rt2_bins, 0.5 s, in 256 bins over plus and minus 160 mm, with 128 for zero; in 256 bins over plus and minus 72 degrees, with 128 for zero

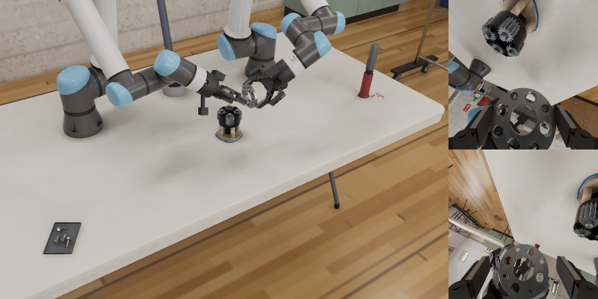R 495 -10 215, 26 77 -59, -92 1 -40, 85. L 495 54 216, -26 -76 -60, 92 1 -40, 80. Camera 1531 -727 985, -66 43 -61, 54 84 1

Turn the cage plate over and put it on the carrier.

0 128 128 128 128 128 128 0 128 126 128 127 128 128 57
